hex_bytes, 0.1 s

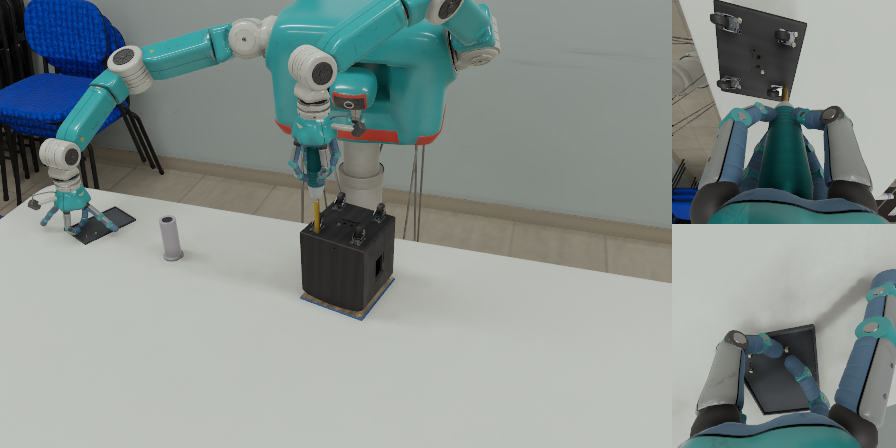R -658 925 1398, 0 100 0, 15 0 99, 8, tips 0 -11 111, 96 0 108, 0 11 111, -96 0 109. L -45 624 1133, 0 100 0, 45 0 -89, 26, tips 0 20 122, 20 0 122, 0 -20 122, -21 0 122. Base. Camera 1693, -1 55 84, 100 1 0

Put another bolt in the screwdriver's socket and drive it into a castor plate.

8007FB81E800800800EE8800800800800800800800800800800800800800800800800800800E8F800800800800800800800800800800800800800800800
